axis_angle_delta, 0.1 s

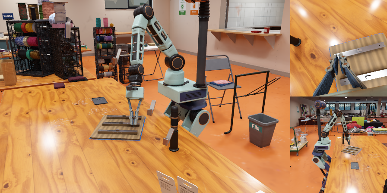R 422 244 74, 25 40 -88, 86 -50 1, 6. Base. Camera 881 1400 620, -39 -86 -31, -91 42 -2

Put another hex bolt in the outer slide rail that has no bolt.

position: 0.0 0.1 -1.1; rotation: 0.89 -0.44 -0.10 0.2; gripper: 0.6
base: 0.0 0.0 0.0
